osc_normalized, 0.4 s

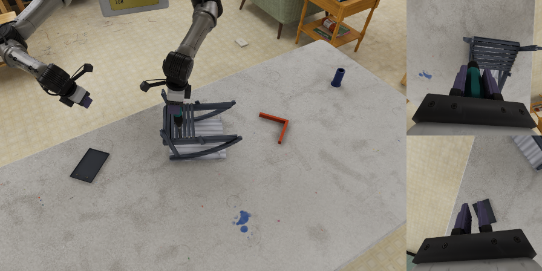R 537 -257 260, -28 28 -92, 70 71 0, 16. L 689 50 298, -5 -16 -99, -97 25 1, 30. Base. Camera 1458 -31 1064, -62 14 -77, 25 97 -2

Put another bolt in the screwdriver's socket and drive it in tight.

[0.000, 0.000, 0.000, 0.000, 0.000, 0.000, 0.66, -0.028, 0.000, 0.000, 0.003, -0.055, 0.000, 1.00, 0.000, 0.000, 0.000]
